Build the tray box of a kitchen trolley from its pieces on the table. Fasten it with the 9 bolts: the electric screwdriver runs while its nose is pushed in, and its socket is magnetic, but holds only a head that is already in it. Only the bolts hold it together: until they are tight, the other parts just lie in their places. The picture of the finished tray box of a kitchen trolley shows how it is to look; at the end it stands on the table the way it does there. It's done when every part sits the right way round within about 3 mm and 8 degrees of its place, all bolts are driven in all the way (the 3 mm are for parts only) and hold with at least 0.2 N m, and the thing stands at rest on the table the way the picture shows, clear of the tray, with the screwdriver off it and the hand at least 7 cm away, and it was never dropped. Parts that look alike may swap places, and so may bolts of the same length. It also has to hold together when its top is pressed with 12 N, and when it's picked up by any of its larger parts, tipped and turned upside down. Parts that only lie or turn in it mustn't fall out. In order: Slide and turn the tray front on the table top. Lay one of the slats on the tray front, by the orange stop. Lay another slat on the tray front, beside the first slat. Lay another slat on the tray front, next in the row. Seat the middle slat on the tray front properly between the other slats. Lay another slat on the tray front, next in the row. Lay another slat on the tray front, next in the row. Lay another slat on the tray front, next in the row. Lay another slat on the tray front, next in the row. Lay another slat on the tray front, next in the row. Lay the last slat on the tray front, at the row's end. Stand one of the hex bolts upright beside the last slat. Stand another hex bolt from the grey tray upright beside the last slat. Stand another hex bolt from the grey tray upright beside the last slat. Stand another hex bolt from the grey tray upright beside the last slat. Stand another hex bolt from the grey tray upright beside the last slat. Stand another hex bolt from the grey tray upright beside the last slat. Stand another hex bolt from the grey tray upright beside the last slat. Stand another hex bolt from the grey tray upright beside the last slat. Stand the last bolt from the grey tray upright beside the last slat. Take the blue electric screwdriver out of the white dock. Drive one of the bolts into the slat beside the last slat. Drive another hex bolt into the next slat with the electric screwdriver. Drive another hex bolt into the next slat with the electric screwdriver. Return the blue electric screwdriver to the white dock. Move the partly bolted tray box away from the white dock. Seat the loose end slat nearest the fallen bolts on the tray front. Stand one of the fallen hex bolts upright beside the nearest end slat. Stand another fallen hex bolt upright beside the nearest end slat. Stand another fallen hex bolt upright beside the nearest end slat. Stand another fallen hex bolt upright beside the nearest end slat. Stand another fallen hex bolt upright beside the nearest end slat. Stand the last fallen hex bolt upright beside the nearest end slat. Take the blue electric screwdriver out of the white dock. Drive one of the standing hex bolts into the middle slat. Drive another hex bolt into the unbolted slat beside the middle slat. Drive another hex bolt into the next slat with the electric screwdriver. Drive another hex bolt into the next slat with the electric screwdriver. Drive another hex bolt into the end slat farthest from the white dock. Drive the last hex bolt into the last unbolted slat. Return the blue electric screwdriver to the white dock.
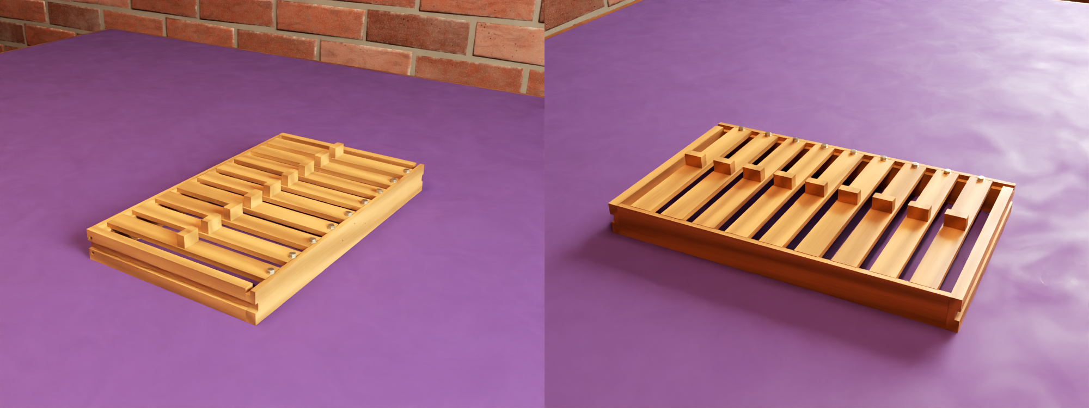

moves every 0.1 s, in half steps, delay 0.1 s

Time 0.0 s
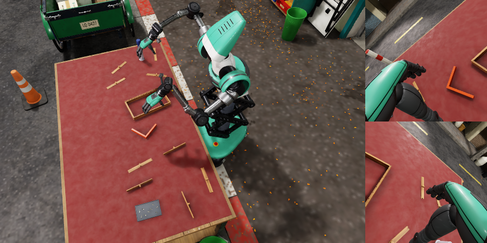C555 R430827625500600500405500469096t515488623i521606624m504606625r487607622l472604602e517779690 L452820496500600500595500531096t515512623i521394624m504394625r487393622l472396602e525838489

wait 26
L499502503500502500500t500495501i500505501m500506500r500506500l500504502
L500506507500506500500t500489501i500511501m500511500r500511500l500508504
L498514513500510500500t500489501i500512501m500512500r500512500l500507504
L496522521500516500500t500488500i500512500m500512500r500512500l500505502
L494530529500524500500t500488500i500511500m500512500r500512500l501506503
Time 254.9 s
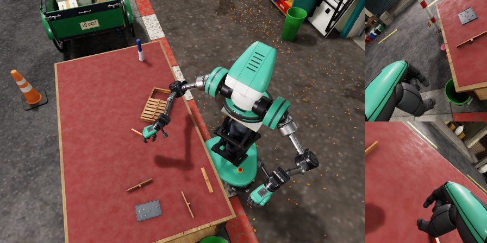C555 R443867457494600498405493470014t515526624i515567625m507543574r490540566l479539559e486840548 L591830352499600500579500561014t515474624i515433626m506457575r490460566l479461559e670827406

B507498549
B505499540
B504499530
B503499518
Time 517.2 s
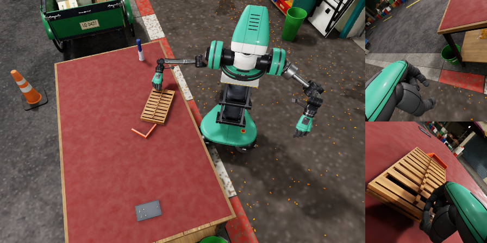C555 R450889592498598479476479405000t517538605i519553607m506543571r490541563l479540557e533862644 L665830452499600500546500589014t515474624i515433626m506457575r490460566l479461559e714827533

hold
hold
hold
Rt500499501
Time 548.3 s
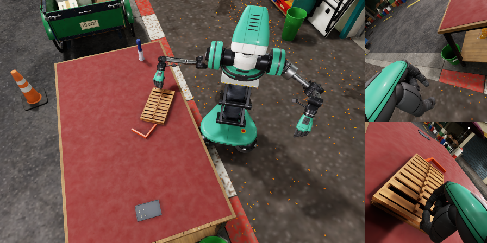C555 R454883591498598479476479405000t517539606i519552608m506543571r490541563l479540557e535864642 L665830452499600500545500589014t515474624i515433626m506457575r490460566l479461559e714828533

hold
hold
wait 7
Rt501501500
hold
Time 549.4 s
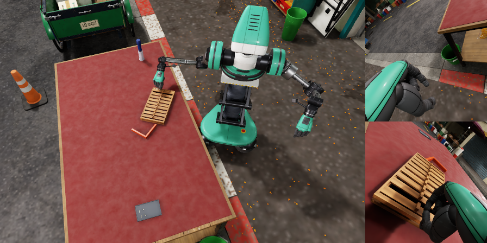C555 R454883591498598479477479405000t517539606i519552608m506543571r490541563l479540557e535864642 L665830452499600500545500589014t515474624i515433626m506457575r490460566l479461559e714828533

hold
hold
hold
R500500500
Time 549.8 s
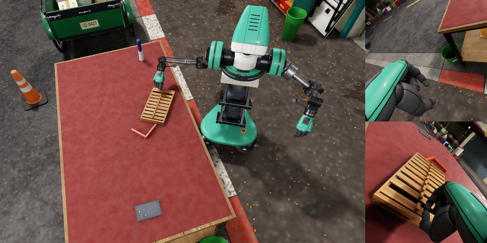C555 R454883591498598479477479405000t518539606i519552608m506543571r490541563l479540557e535864642 L665830452499600500545500589014t515474624i515433626m506457575r490460566l479461559e714828533

R500504500
R500508500
R500512500
R500514500
R500512500
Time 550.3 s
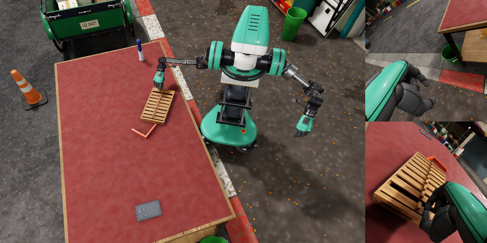C555 R454885591498598479477479405000t518539606i519552608m506543571r490541563l479540557e535865641 L665830452499600500545500589014t515474624i515433626m506457575r490460566l479461559e714828533

R500508500
R500504500
hold
Rt499501500
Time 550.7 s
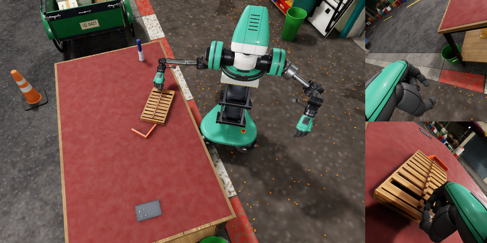C555 R454887591498598479477479405000t518539606i519552608m506543571r490541563l479540557e536865641 L665830452499600500545500589014t515474624i515433626m506457575r490460566l479461559e714828533

hold
hold
R500500500
R500502500
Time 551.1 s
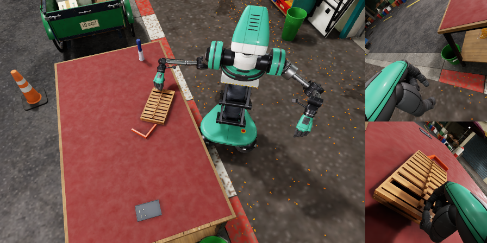C555 R454887591498598479477479405000t517539606i519552608m506543571r490541563l479540557e536865641 L665830452499600500545500589014t515474624i515433626m506457575r490460566l479461559e714828533

R500504500
hold
R500502500
hold
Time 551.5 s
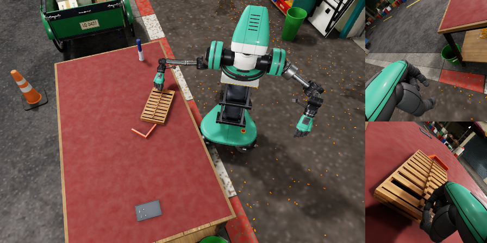C555 R454888591498598479477479405000t517539606i519552608m506543571r490541563l479540557e536865641 L665830452499600500545500589014t515474624i515433626m506457575r490460566l479461559e714828533

R500502500
hold
R500502500
hold
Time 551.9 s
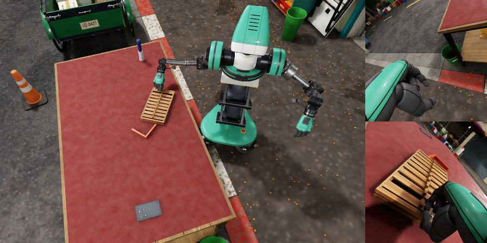C555 R454888591498598479477479405000t517539606i519552608m506543571r490541563l479540557e536865641 L665830452499600500545500589014t515474624i515433626m506457575r490460566l479461559e714828533

R500502500
R500502500
R500502500
R500500500
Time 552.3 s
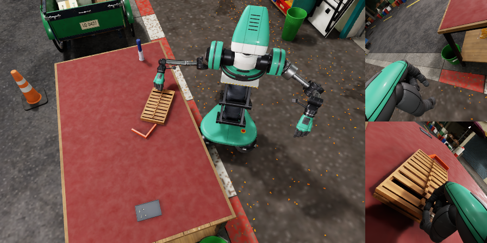C555 R454889591498598479477479405000t517539606i519552608m506543571r490541563l479540557e536865641 L665830452499600500545500589014t515474624i515433626m506457575r490460566l479461559e714828533

hold
Rt501500500
hold
hold
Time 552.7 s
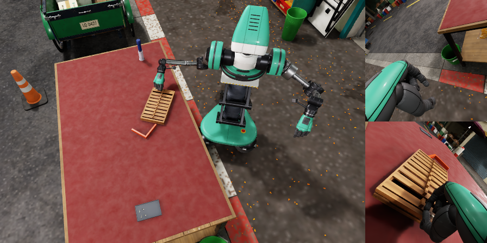C555 R454889591498598479477479405000t517539606i519552608m506543571r490541563l479540557e536865641 L665830452499600500545500589014t515474624i515433626m506457575r490460566l479461559e714828533

hold
hold
Ri500499500
Ri500501500
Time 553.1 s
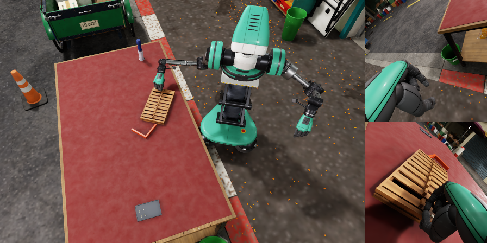C555 R453889591498598479477479405000t518539606i519552608m506543571r490541563l479540557e536865641 L665830452499600500545500589014t515474624i515433626m506457575r490460566l479461559e714828533

Rt500499500
Rt500497500i500502500
Ri500502500
hold
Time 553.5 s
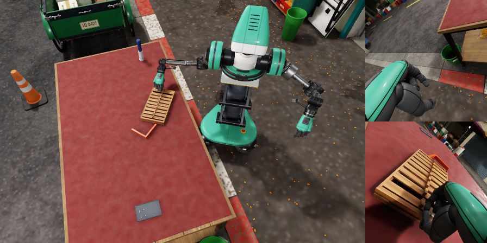C555 R453889591498598479477479405000t518538606i519553608m506543571r490541563l479540557e536865641 L665830452499600500545500589014t515474624i515433626m506457575r490460566l479461559e714828533

hold
Rt500498500
Rt500498501
hold
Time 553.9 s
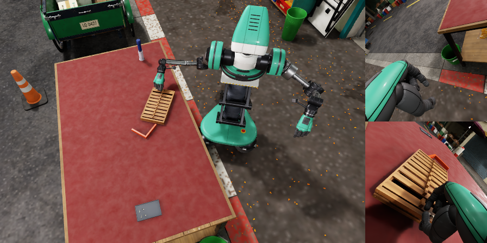C555 R454889591498598479477479405000t518537605i519554608m506543571r490541563l479540557e536865641 L665830452499600500545500589014t515474624i515433626m506457575r490460566l479461559e714828533

hold
hold
hold
hold
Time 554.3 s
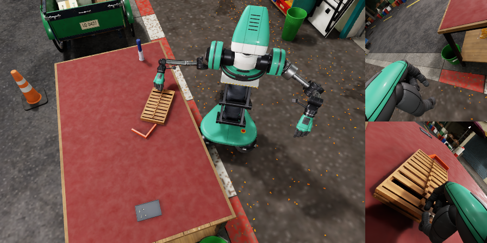C555 R454889591498598479477479405000t518536606i519554608m506543571r490541563l479540557e536865641 L665830452499600500545500589014t515474624i515433626m506457575r490460566l479461559e714828533

R500496500
R500492500
R498486501t500500501i499502500
R494472501t500499500i499505500m500500502r500500502l500499501
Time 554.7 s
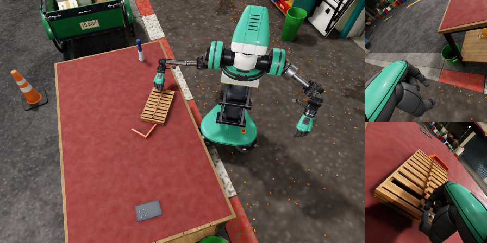C555 R454888591498598479476479405000t518535606i519554608m506543571r490541563l479540557e536865641 L665830452499600500545500589014t515474624i515433626m506457575r490460566l479461559e714828533

R485450502502500499500r500499502l500499502
R480438505m500500502
R480444505r500500501
R484460505r500500501
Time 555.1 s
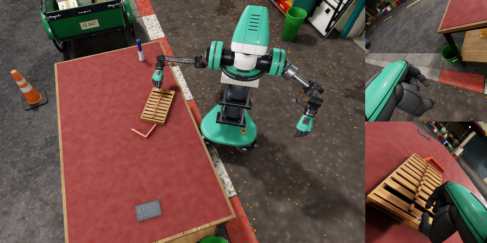C555 R451878592499598480476480405002t518534606i518559608m506543573r490540565l479539559e531862642 L665830452499600500545500589014t515474624i515433626m506457575r490460566l479461559e714828533

R492480502
hold
hold
hold
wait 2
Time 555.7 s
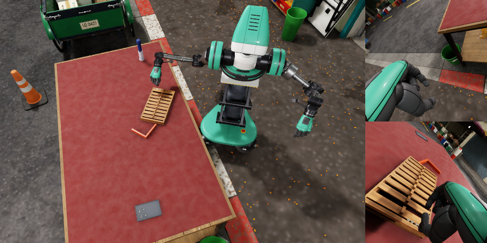C555 R449873592499598480476480405002t518534606i518559608m506543574r490540566l479539559e527861643 L665830452499600500545500589014t515474624i515433626m506457575r490460566l479461559e714828533

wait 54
R504496491
R509490479
R516482460503496501500
R524476442503494501500
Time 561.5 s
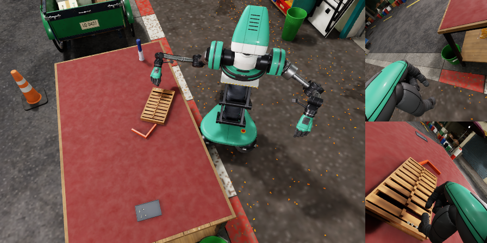C555 R450872590499598480476480405002t518534606i518559608m506543574r490540566l479539559e527861643 L665830452499600500545500589014t515474624i515433626m506457575r490460566l479461559e714828533

R531468426504494500500
R535464417504494500500
R538462414504492500500
R537462412504492500500
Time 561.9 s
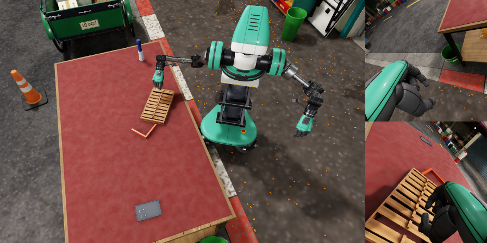C555 R456866575499599483481483403002t518534606i518559608m506543574r490540566l479539559e524860641 L665830452499600500545500589014t515474624i515433626m506457575r490460566l479461559e714828533

R537464412504494500500
R540464413504494500500
R538462414503492501500
R538460414503492501500
